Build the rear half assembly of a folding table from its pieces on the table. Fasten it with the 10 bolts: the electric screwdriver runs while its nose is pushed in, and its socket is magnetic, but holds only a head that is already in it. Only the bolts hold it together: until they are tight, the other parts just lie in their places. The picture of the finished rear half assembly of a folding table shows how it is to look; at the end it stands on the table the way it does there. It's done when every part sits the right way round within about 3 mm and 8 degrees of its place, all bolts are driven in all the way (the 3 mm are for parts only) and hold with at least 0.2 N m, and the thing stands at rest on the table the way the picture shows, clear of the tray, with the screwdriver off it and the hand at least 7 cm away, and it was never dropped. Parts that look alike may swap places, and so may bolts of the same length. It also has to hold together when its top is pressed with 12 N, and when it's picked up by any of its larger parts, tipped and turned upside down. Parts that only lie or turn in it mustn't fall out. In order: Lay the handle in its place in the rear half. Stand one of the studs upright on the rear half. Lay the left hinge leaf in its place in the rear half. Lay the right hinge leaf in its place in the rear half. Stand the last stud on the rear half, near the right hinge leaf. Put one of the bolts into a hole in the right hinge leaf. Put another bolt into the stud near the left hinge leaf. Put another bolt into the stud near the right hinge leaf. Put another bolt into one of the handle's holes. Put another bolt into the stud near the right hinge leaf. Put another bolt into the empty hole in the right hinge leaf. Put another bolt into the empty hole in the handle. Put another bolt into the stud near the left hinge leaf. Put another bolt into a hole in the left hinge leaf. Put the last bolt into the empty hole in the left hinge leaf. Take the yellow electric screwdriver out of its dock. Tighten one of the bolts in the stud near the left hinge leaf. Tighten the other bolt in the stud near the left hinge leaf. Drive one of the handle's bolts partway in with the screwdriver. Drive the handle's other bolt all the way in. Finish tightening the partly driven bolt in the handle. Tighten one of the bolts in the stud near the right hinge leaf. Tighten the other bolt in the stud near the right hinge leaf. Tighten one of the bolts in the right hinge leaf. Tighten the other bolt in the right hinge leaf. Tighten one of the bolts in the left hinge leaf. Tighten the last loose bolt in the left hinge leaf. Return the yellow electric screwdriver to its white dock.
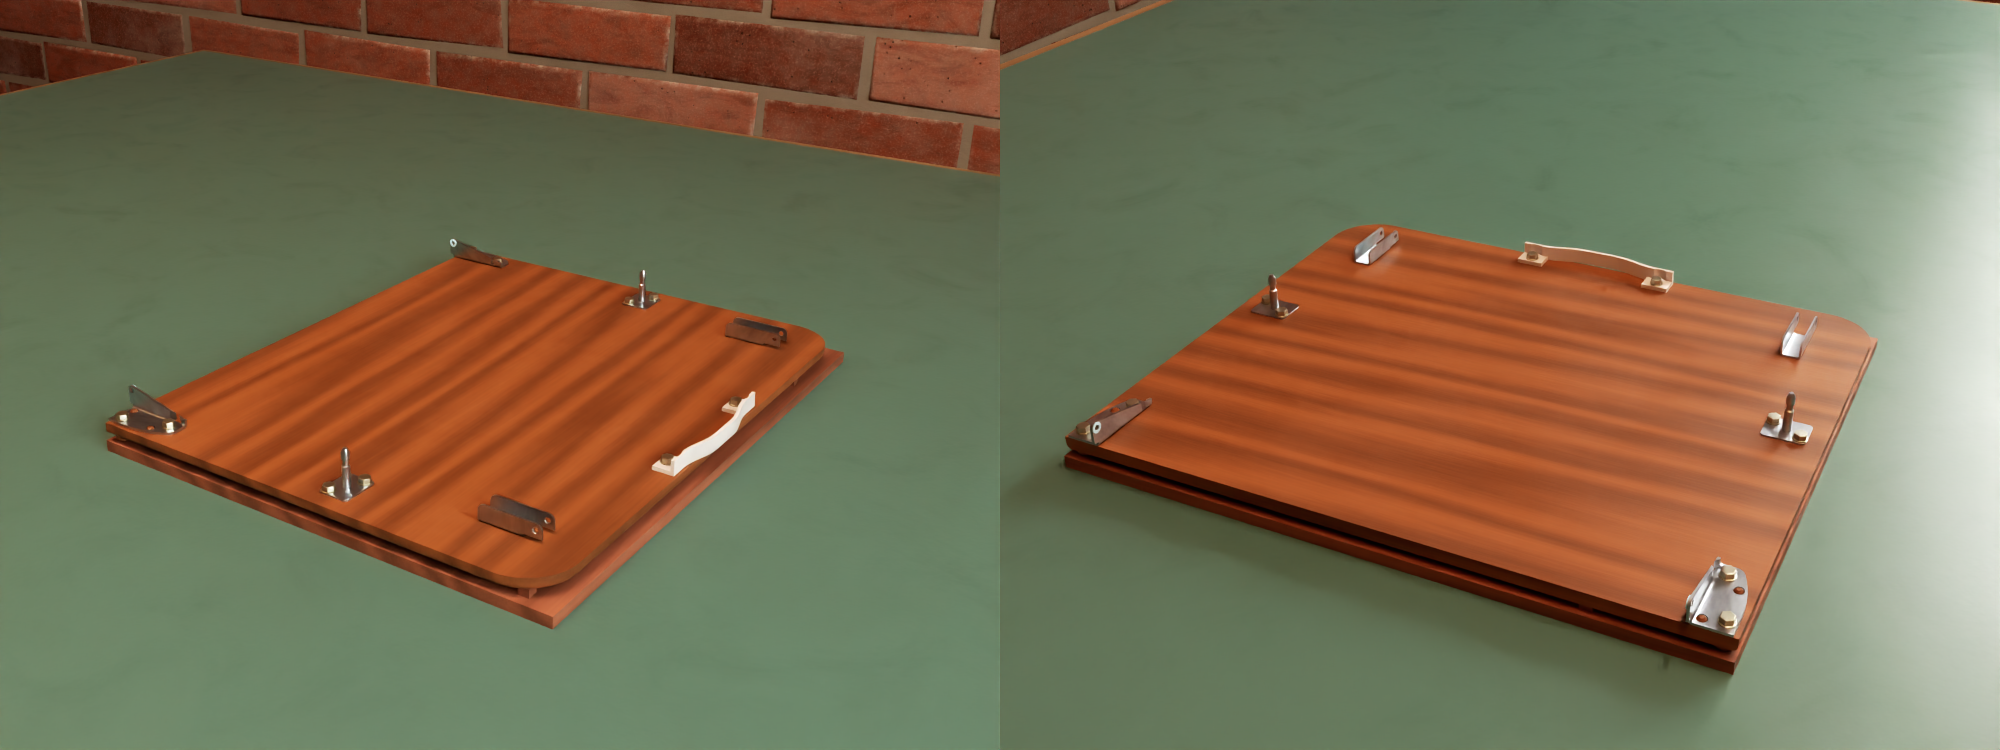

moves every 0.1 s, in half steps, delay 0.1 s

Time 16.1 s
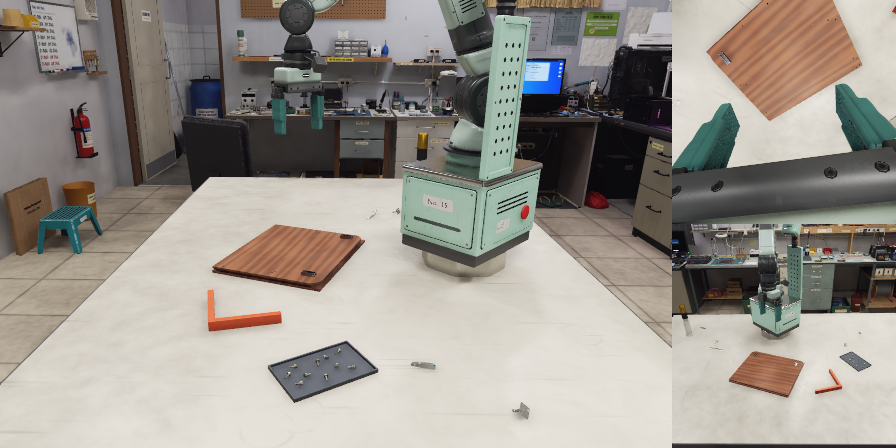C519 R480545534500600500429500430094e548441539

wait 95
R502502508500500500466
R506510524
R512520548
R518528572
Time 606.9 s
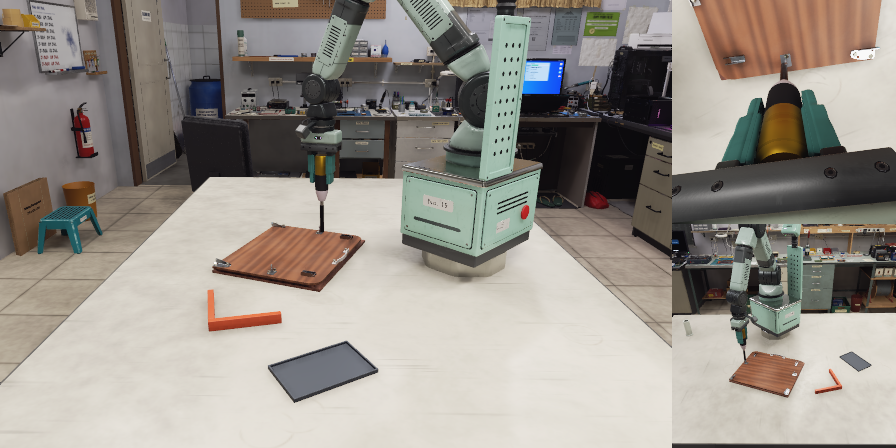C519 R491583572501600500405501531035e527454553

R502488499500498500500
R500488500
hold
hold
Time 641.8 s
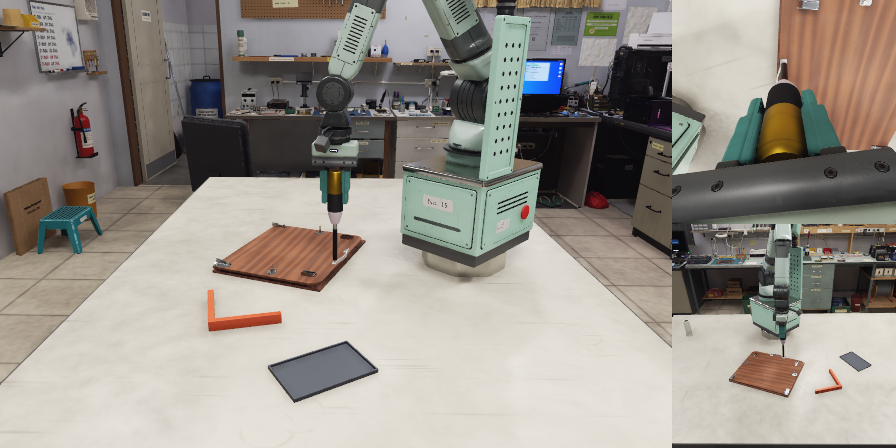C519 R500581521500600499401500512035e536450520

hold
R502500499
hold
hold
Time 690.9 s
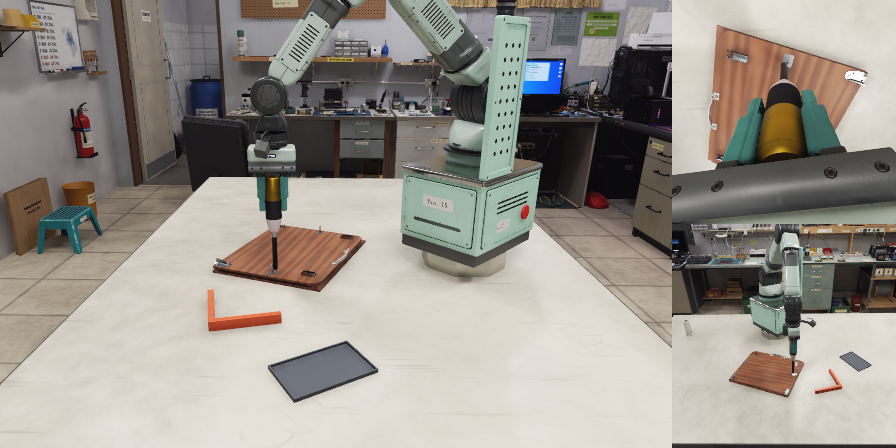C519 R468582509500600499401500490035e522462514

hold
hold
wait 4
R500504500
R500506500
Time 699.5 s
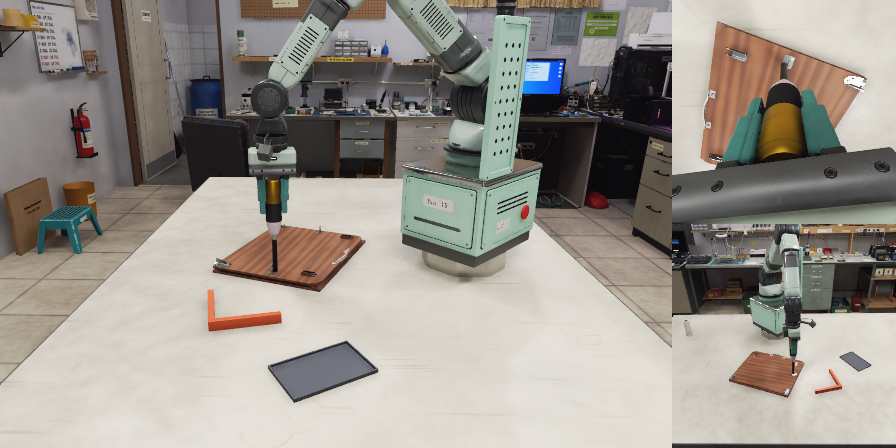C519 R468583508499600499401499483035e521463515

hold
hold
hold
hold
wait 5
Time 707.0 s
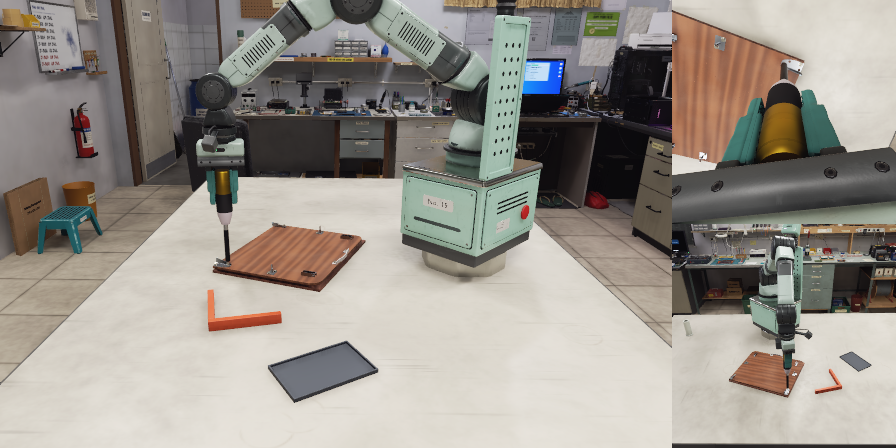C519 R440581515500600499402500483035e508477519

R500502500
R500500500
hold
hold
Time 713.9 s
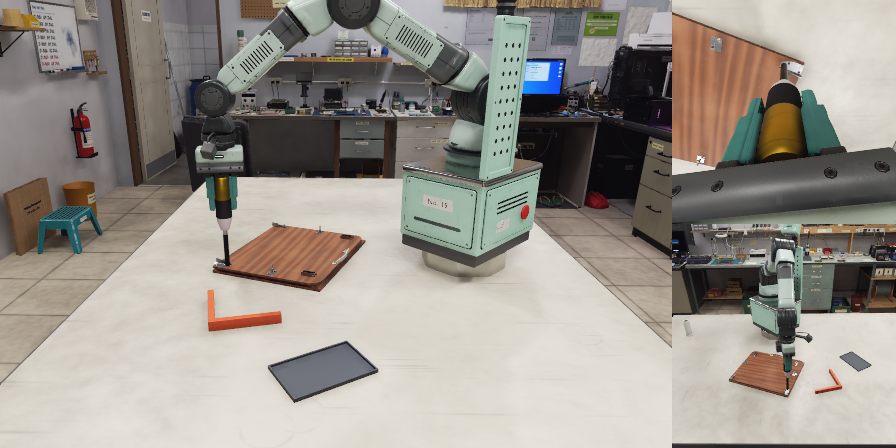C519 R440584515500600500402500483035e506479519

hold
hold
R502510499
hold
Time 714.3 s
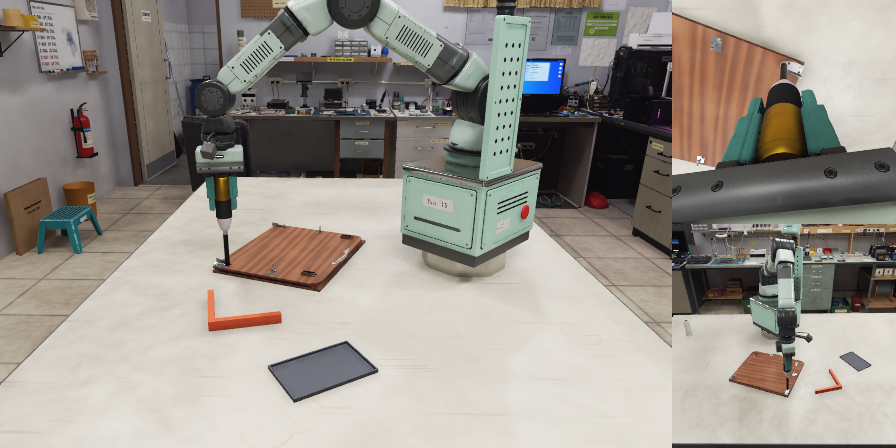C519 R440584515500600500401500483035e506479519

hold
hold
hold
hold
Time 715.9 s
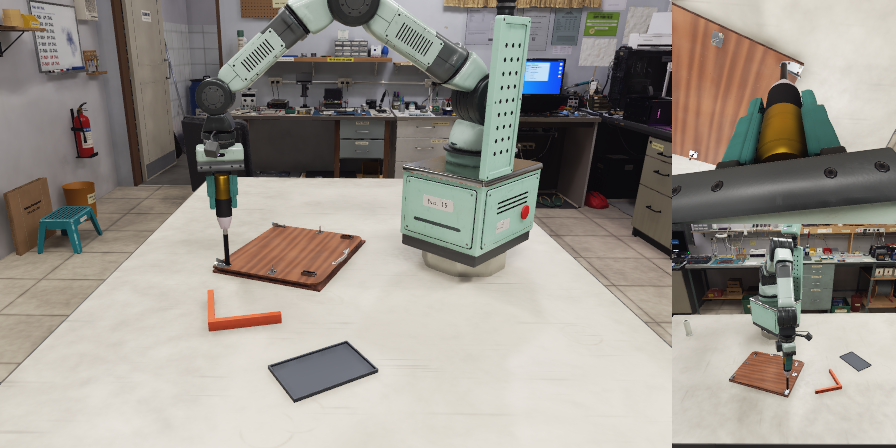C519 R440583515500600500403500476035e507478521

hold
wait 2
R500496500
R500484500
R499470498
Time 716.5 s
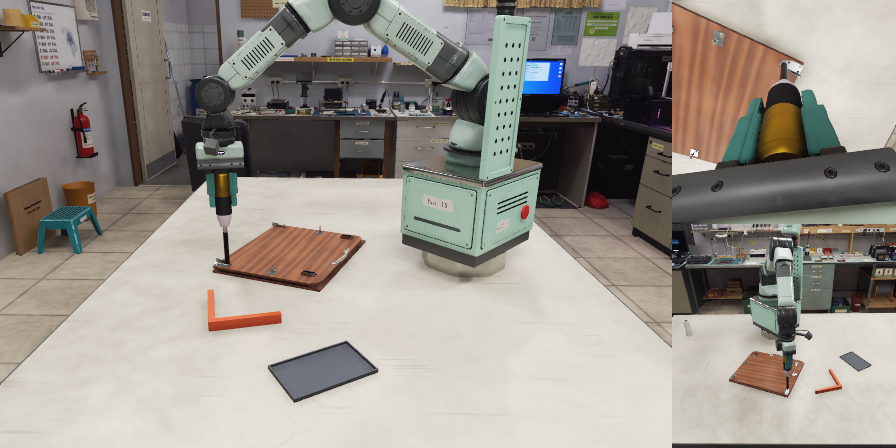C519 R440582515500600500403500476035e507477521

R488472490507500496500
R474482482517500493500
R469496476521500493500
R470502478521500493500
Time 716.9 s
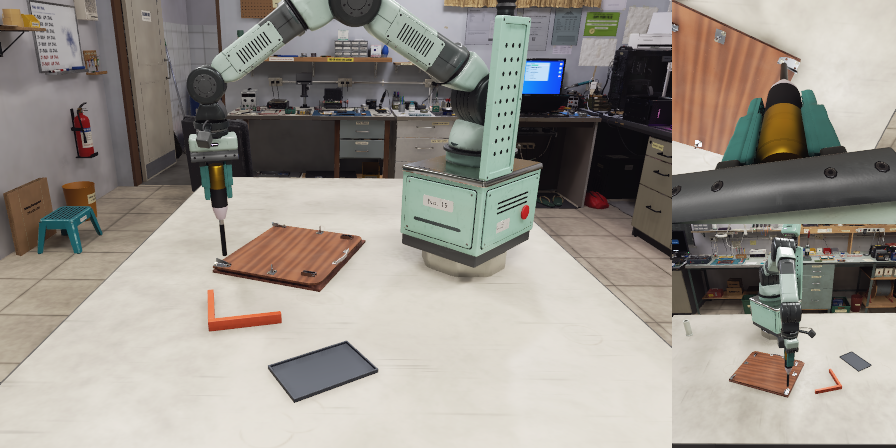C519 R437577513503600506403504476035e507479518

R474504480518500495500
R478502484514500497500
R484502488510500497500
R489500492508500498500
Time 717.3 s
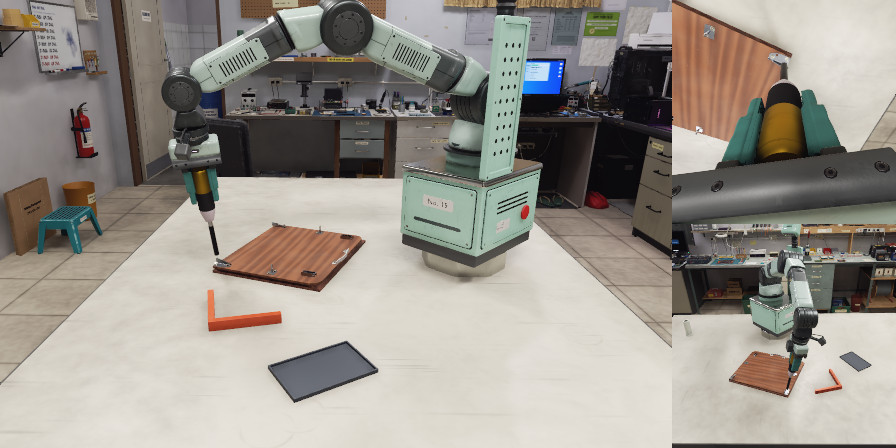C519 R431577509507598519403511477035e502491511

hold
R499500498
hold
hold
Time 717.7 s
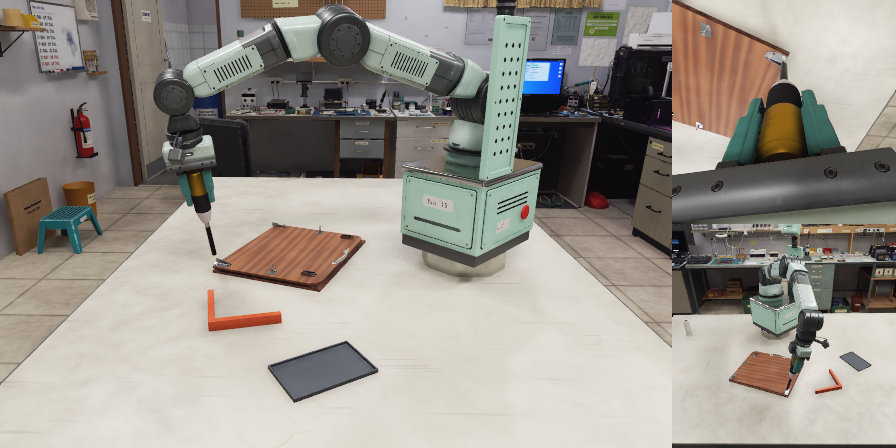C519 R430578508508597523403513478035e501495510

hold
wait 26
R501504497
R502514495
R503518496
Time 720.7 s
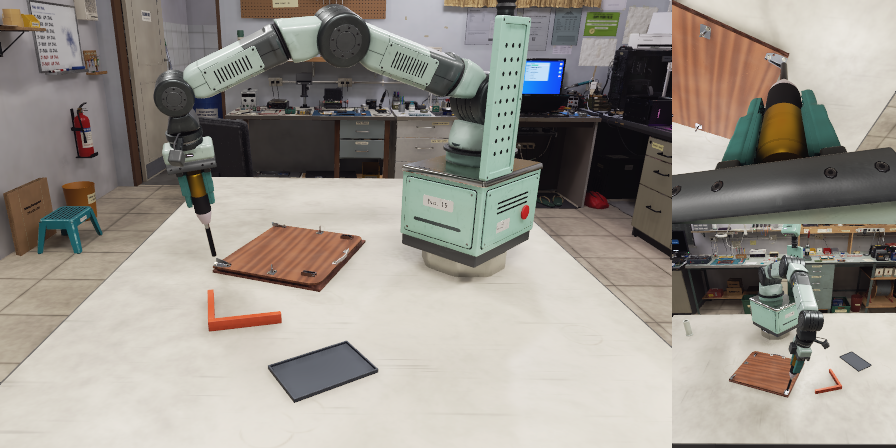C519 R430579508508597523403513478035e501495509

R502514499
R503508501
R501506502
R500502500
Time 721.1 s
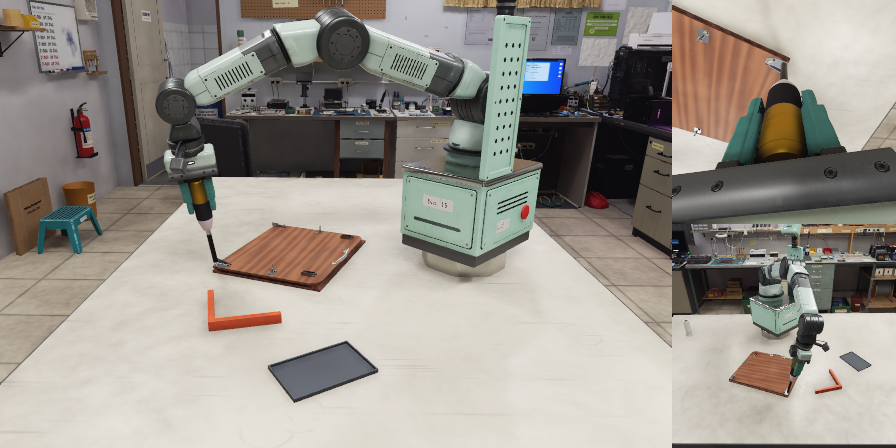C519 R430582507508597523403513478035e501497509

R500502500
hold
R499500498
hold
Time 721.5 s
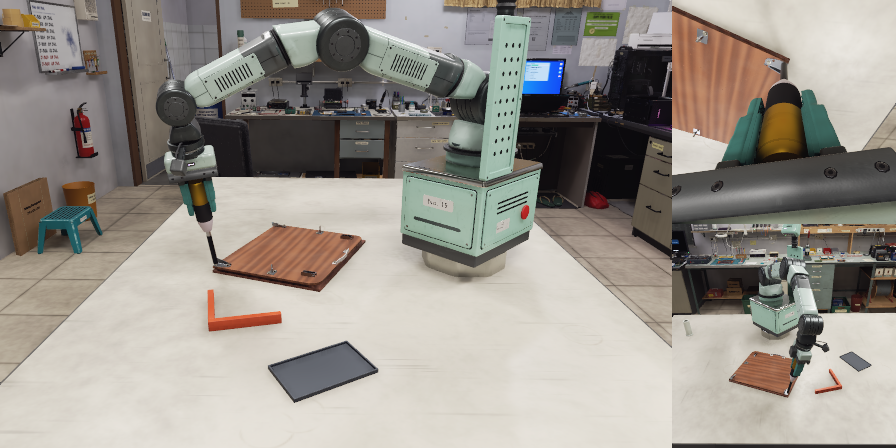C519 R430583508508597523403513478035e501497509

R498498501
R499498503
R502498504
hold
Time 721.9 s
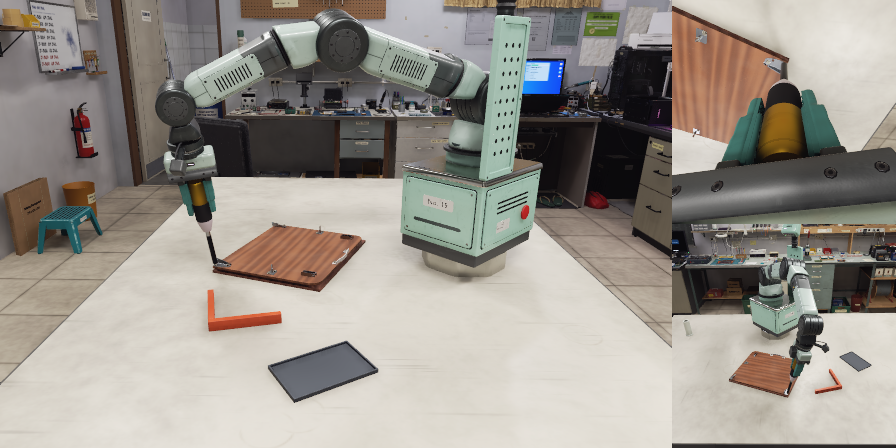C519 R430583508508597523403513478035e501497509

R502498499
R501498497
R501498497
R502496508492500502500
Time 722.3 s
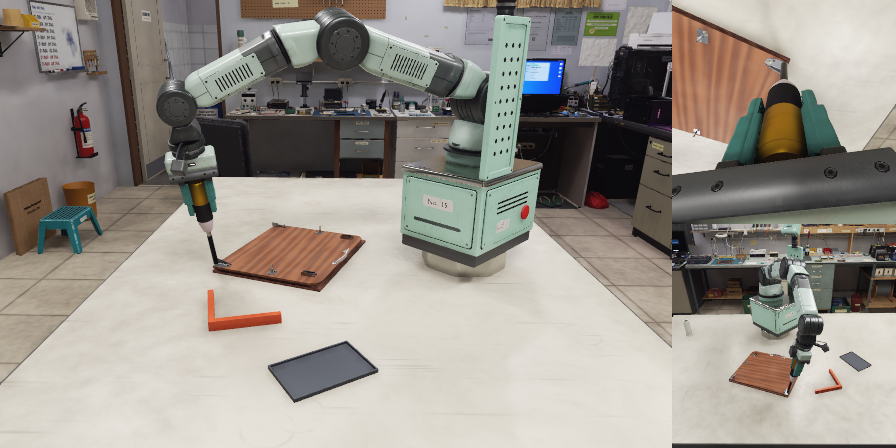C519 R431583508508597523403513478035e501497509

R506496520484500504500
R507494526479500507500
R510494527479500507500
R509496525479500507500
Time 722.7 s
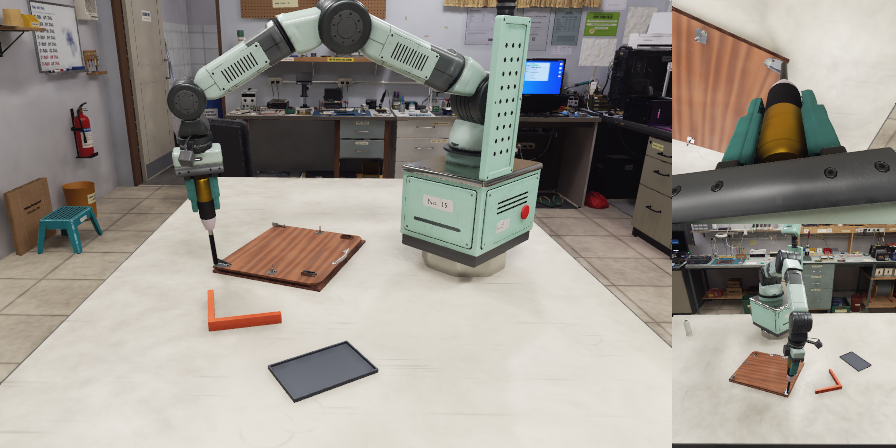C519 R432582512504599511403506476035e502490514

R508496523480500506500
R506496515488500502500
hold
hold
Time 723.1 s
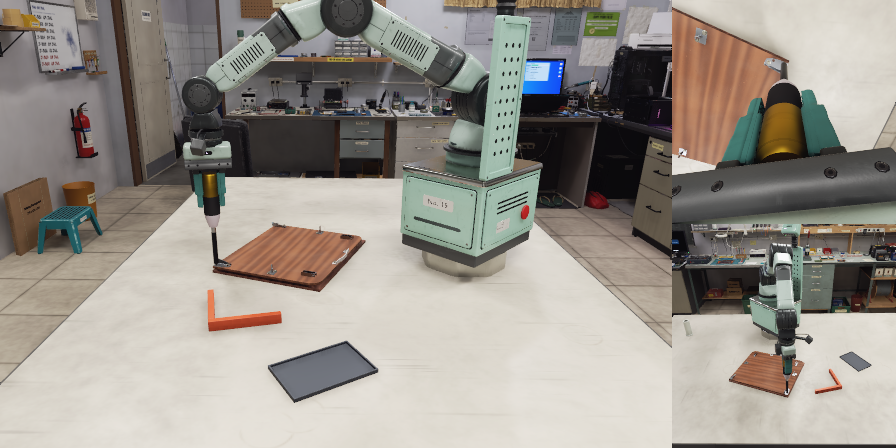C519 R433582516500600500403500476035e503483522

R502498499500500500500
hold
R500498500
hold
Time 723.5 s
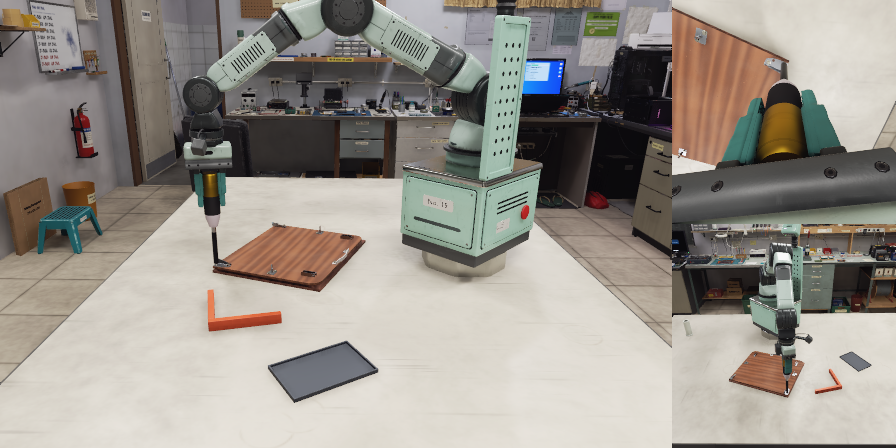C519 R433582516500600500403500476035e504482522

hold
hold
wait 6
R500502500
R500508500
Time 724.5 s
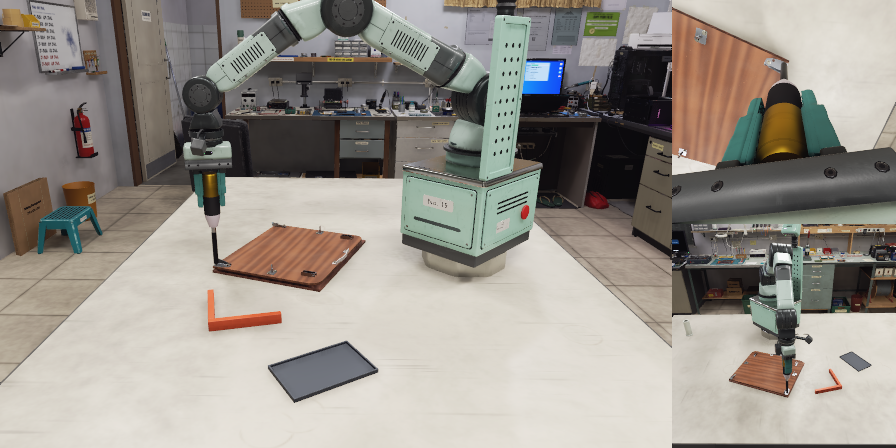C519 R433582516500600500403500476035e504483522

R500510500
R502510499
hold
hold
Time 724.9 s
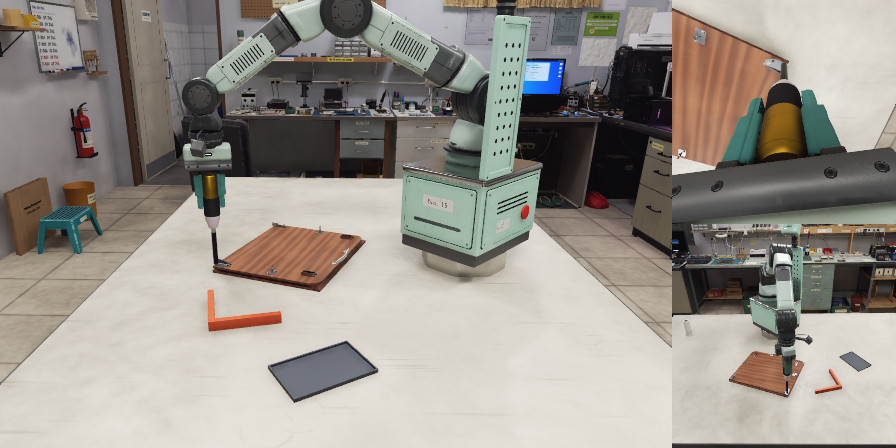C519 R433583516500600500403500476035e503483522

hold
hold
R500508500
hold
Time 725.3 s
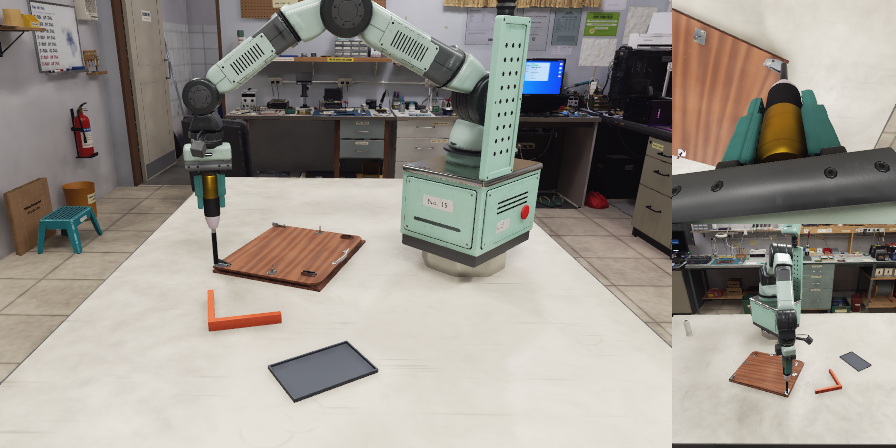C519 R433583516500600500403500476035e503483522

hold
hold
hold
R502508499
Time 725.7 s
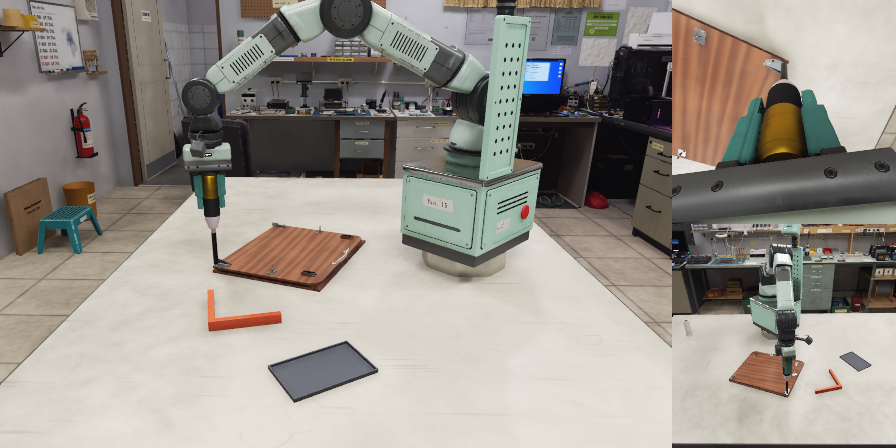C519 R433583516500600500403500476035e503483522

hold
hold
hold
hold
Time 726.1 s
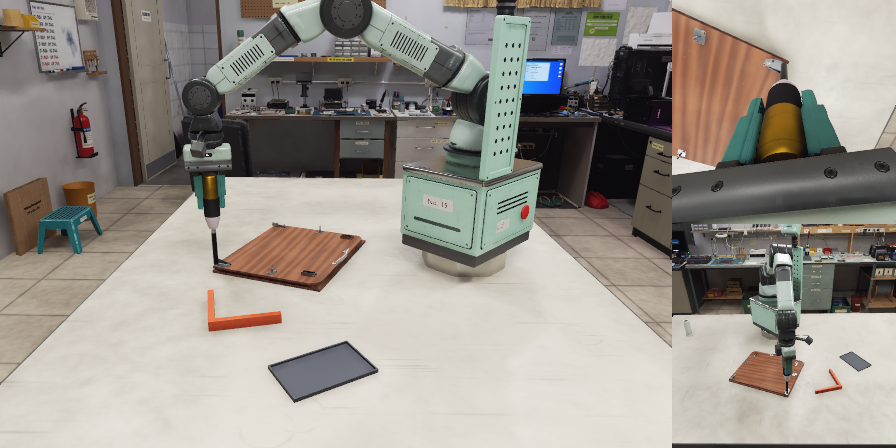C519 R433583516500600500403500476035e503483522

hold
R500508500
hold
hold
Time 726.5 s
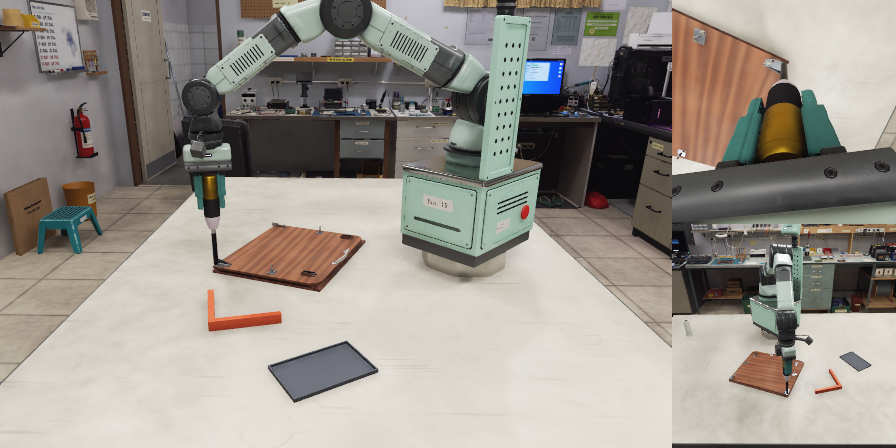C519 R433583516500600500403500476035e503483522

R502508499
hold
hold
hold
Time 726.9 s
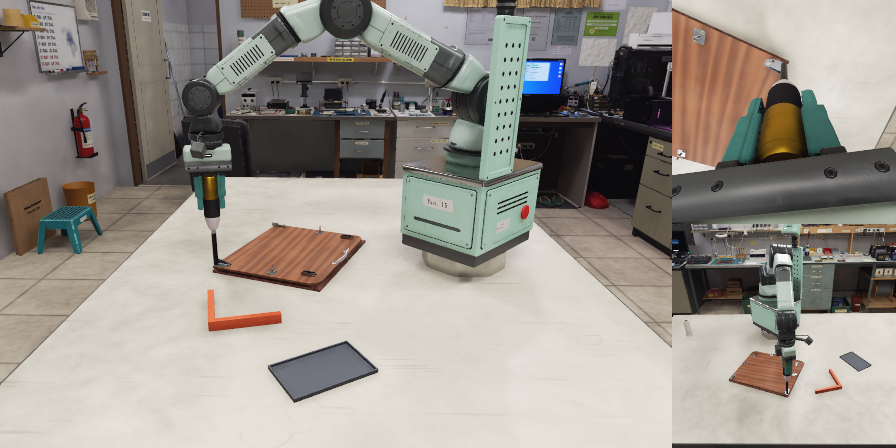C519 R433583516500600500403500476035e503483522

hold
hold
R502508499
hold
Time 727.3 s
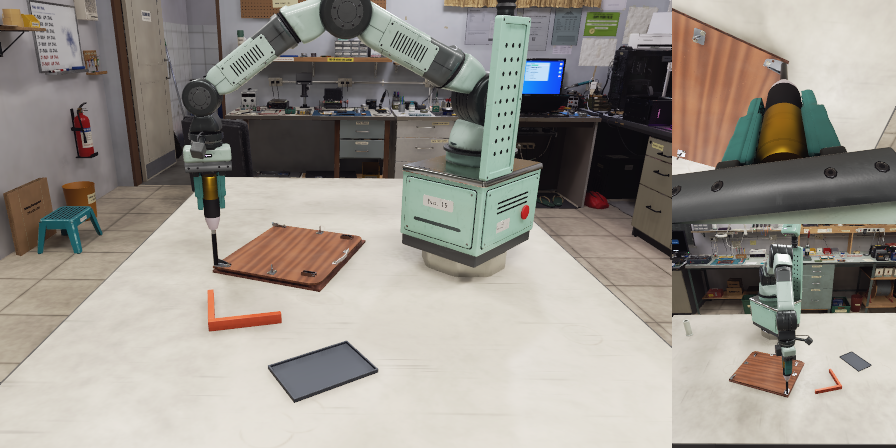C519 R433583516500600500403500476035e503483522

hold
R500508500
hold
hold
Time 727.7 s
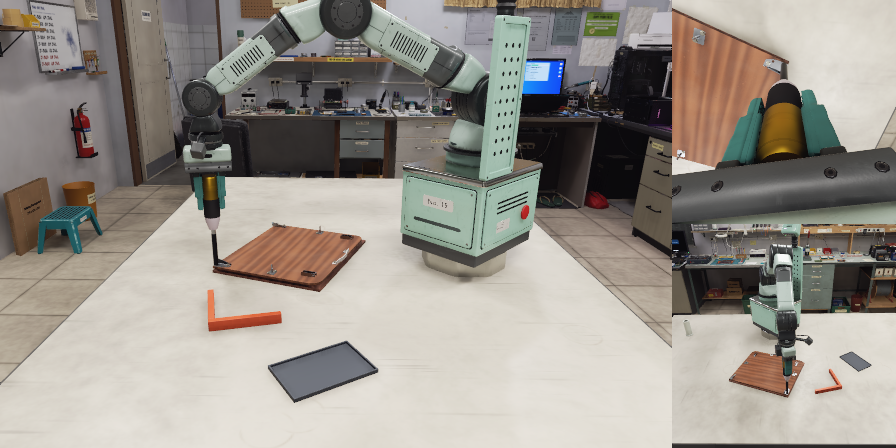C519 R433584516500600500403500476035e503484522

hold
R502508499
hold
hold
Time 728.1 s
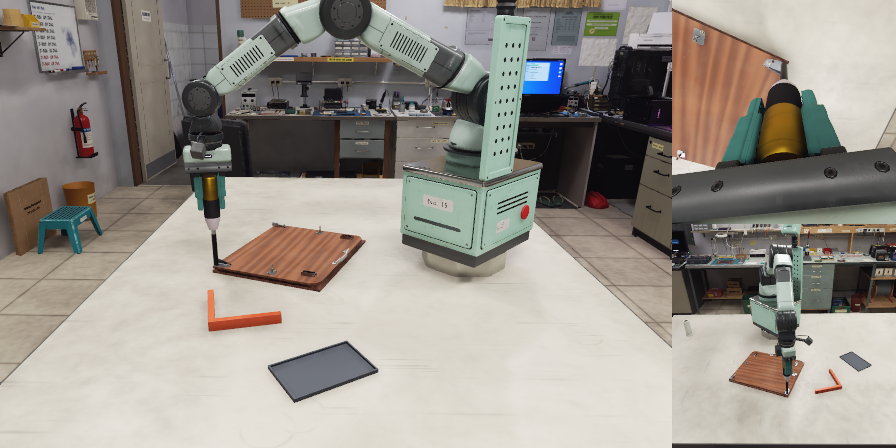C519 R433584516500600500403500476035e503484522

hold
hold
R502508499
hold
hold
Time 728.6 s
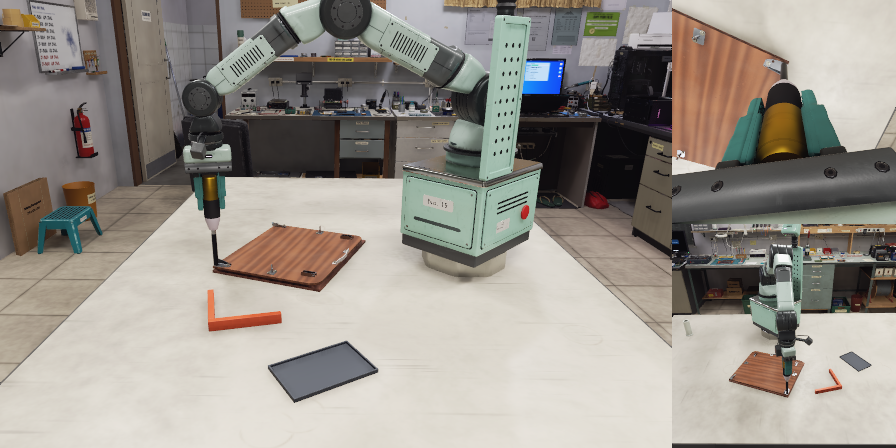C519 R433584516500600500403500476035e503484522

hold
hold
hold
hold
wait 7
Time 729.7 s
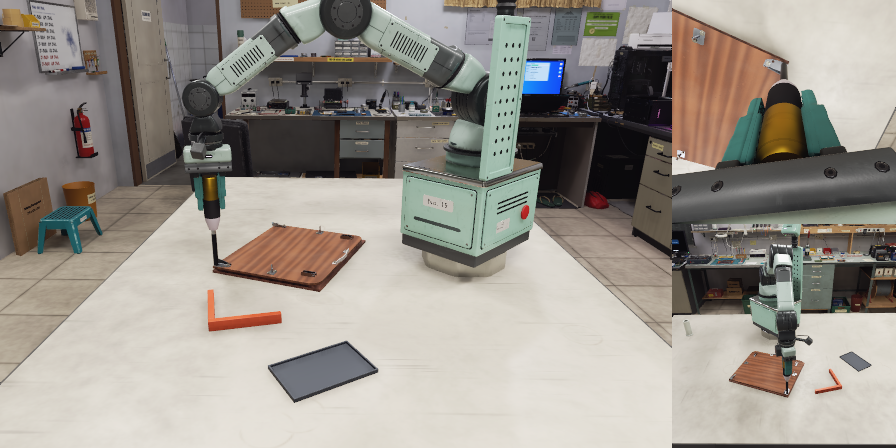C519 R433584516500600500403500476035e503484522

hold
R502506499497496499500
R502502499497492499500
R502500499499492498500
R502498499500492500500
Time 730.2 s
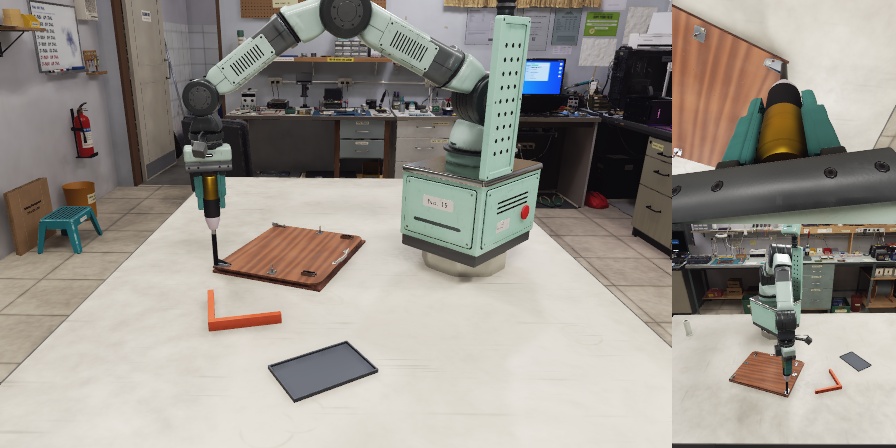C519 R433583516500600500404500473035e503483522

R502494499
R502490499
R500490500499498498500
hold
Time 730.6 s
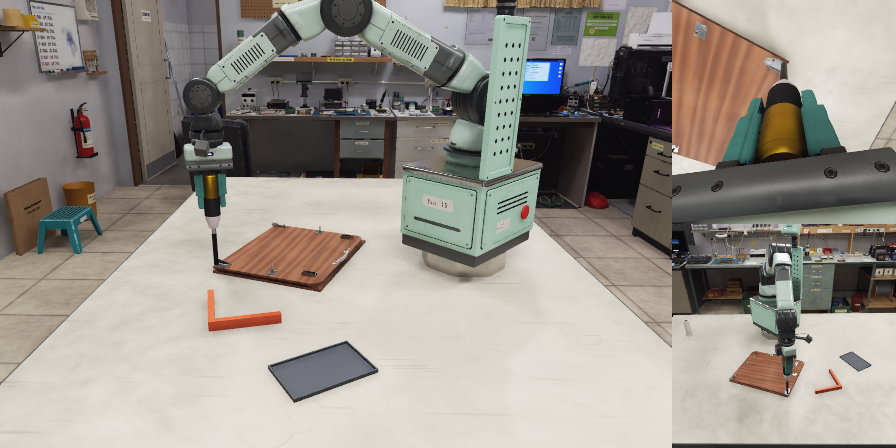C519 R433582516500600500405500470035e503483522

hold
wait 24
R500488500
R502468499
R508460516
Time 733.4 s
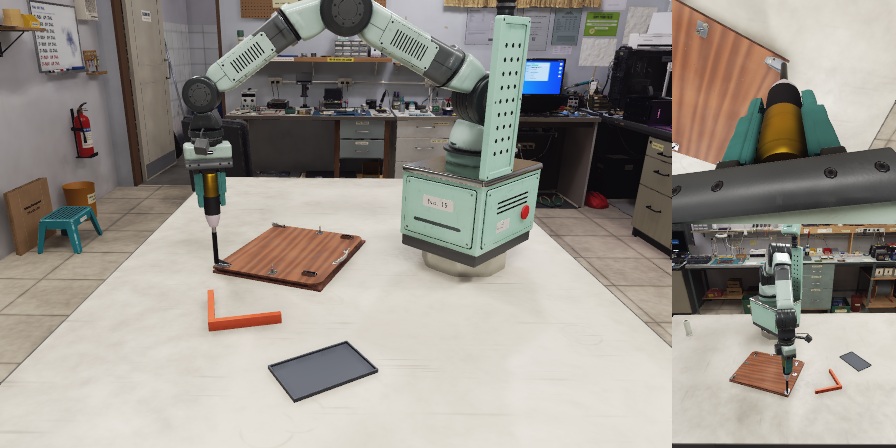C519 R433581516501600500405500469035e504482523

R524468549
R536480580
R541486594
R544492595
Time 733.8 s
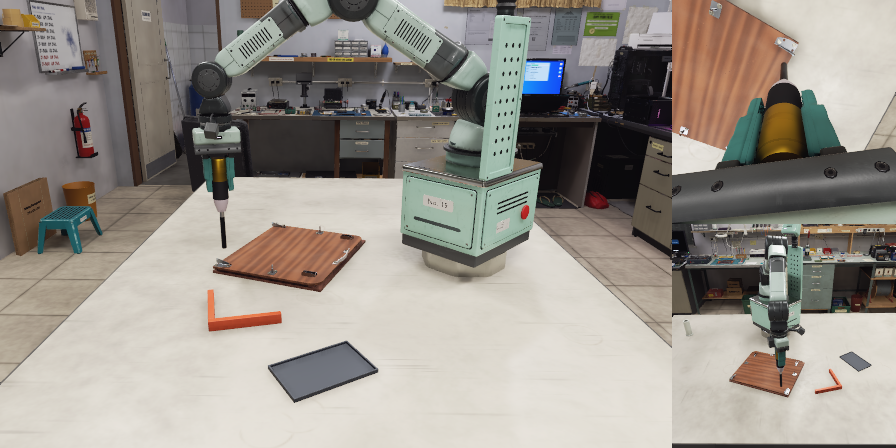C519 R438575525500600500405500469035e508474528

R546494598
R544496599
R543498597
R542500595
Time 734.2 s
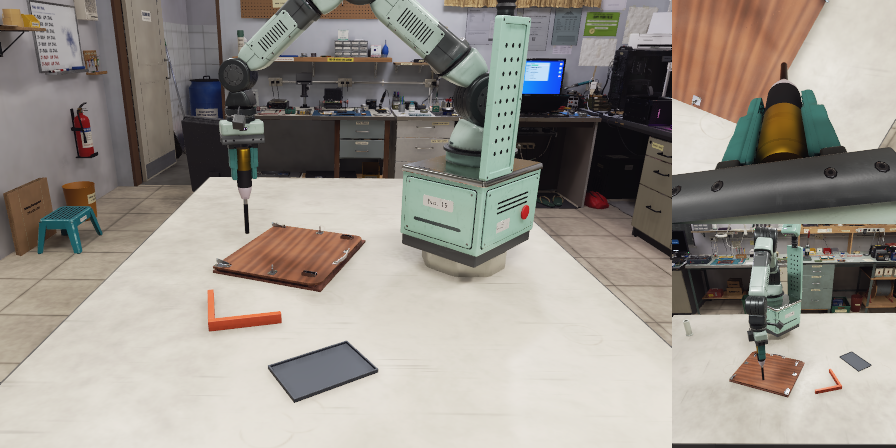C519 R448574546500600499405500469035e512467539

R545500596
R543504593
R540508587
R534510577
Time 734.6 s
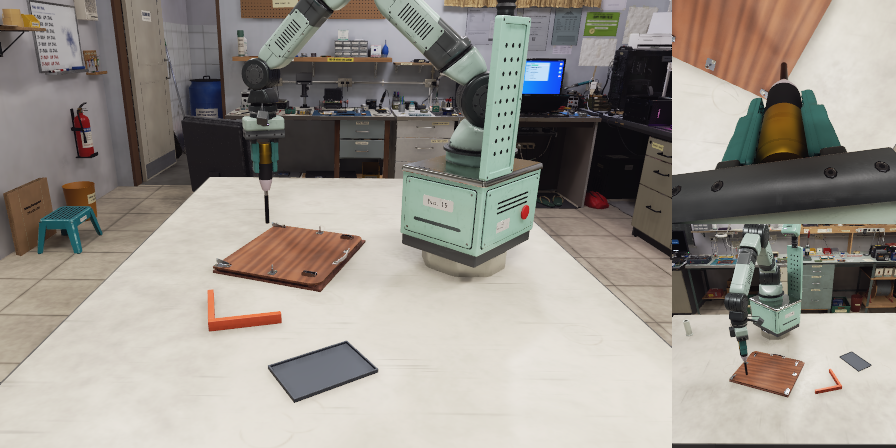C519 R457575567500600499405500469035e516463549

R528506560
R519504549
R512502532
R509502520
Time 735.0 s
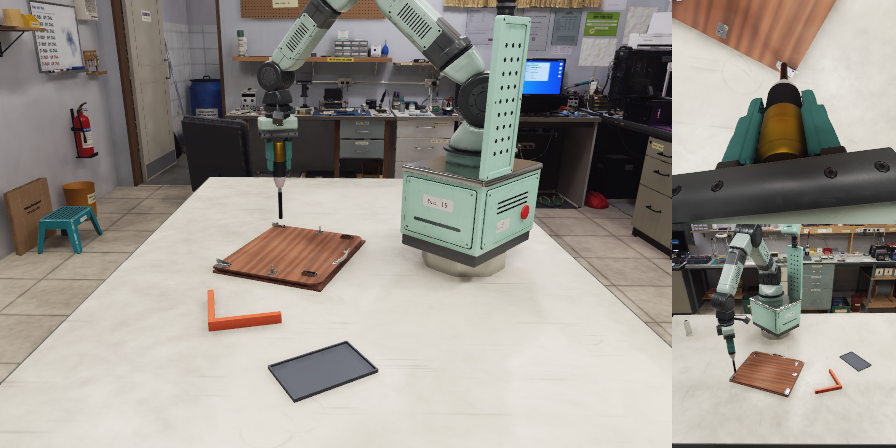C519 R463577581500600499405500469035e518463557

hold
hold
hold
hold
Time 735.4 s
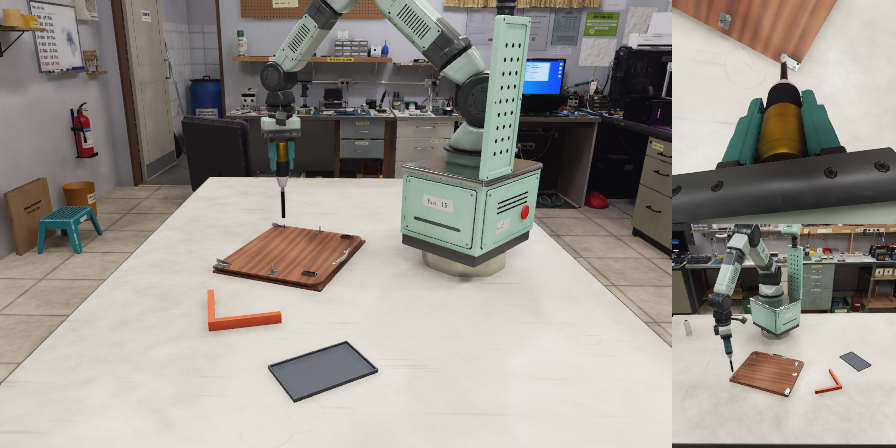C519 R464577583501600500405500469035e518463558

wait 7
R500498500501500502500
hold
hold
hold
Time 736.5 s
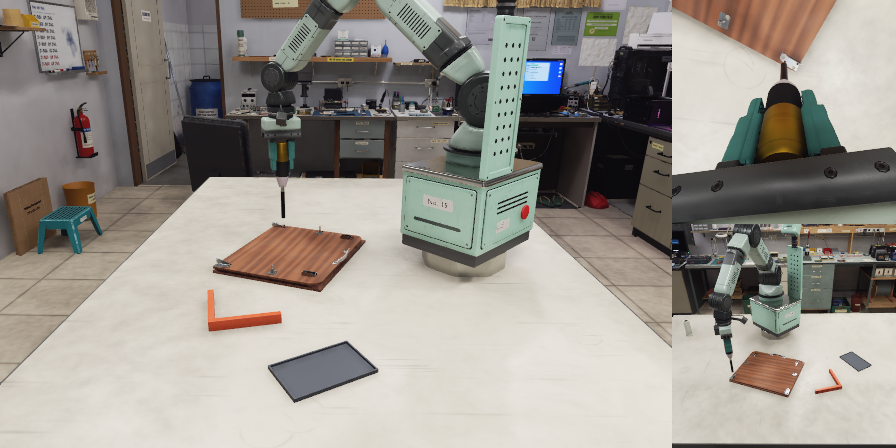C519 R464577583500600500405500469035e519463558

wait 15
R501502497
R502508492
R503512489
R502514492
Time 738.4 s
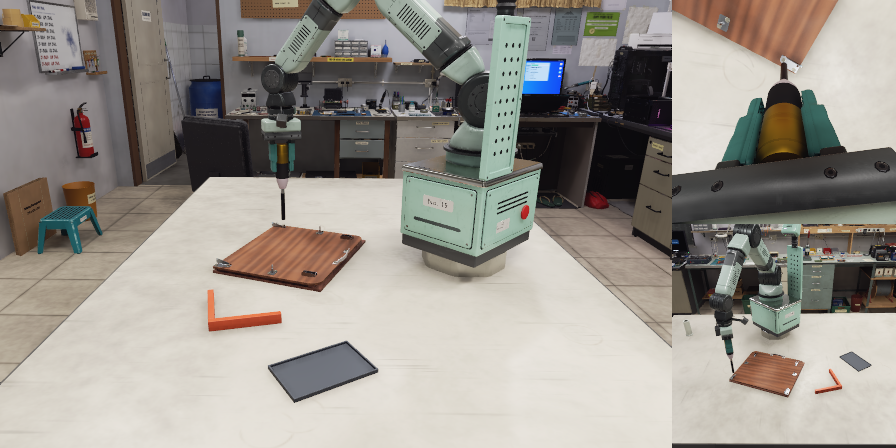C519 R465579582500600500405500469035e518463558

R502512495
R501508497
R500504500
R500502500
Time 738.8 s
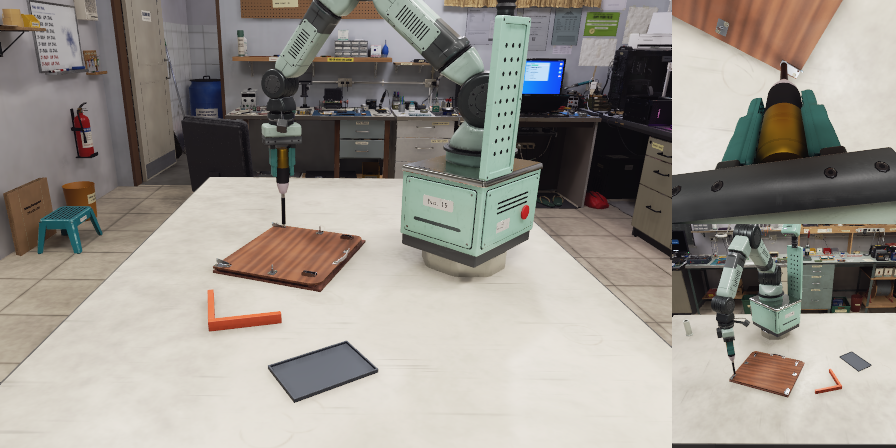C519 R465581581500600500405500469035e517464558

R500500500
hold
hold
R498498501
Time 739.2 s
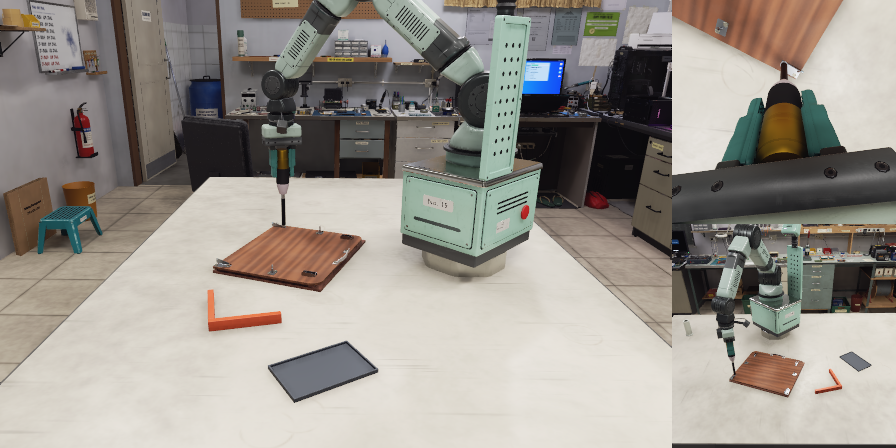C519 R465582581500600500405500469035e517464558

hold
R499498503
hold
R501498502
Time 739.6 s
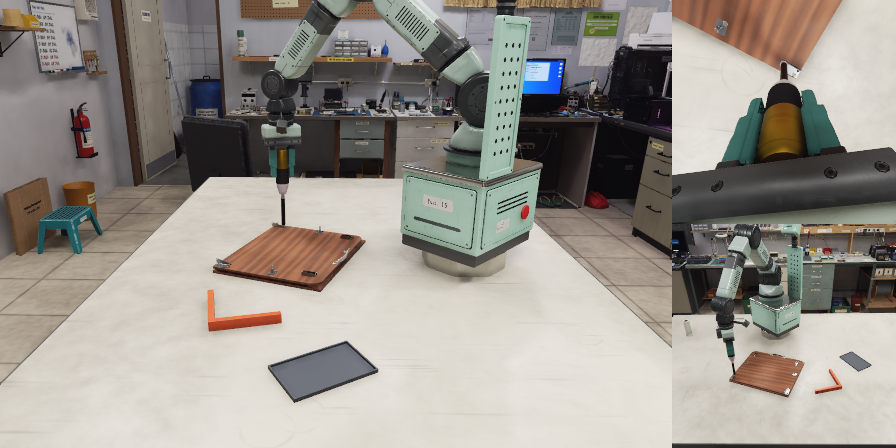C519 R465582581500600500405500469035e517465558

R503500501
hold
R502498499
R499498498
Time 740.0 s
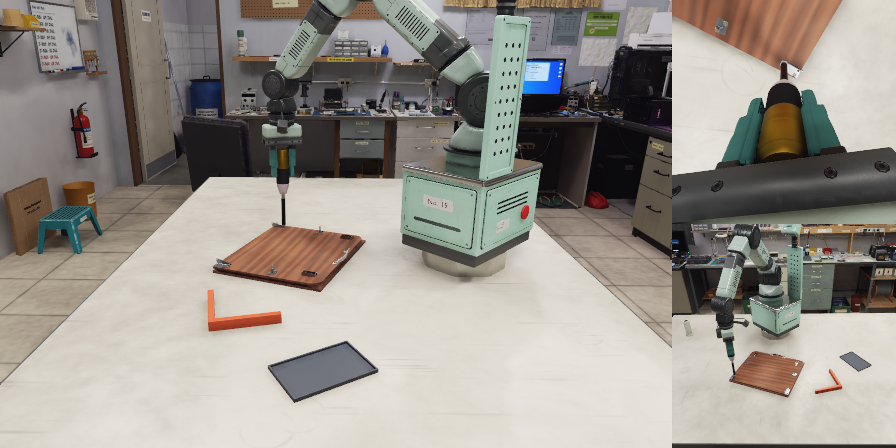C519 R465582582499600500405499469035e517464558

R497500499
hold
hold
R500500500
